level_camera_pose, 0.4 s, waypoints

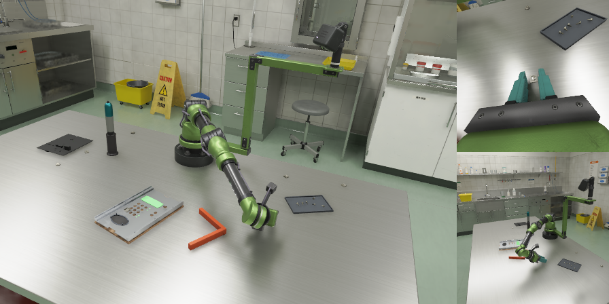R 170 684 936, 28 55 78, 94 0 -34, 25. Camera 703, 3 44 90, 100 -7 0
R543671484528555578594500466025

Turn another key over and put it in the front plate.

R543671484529556578593500465018
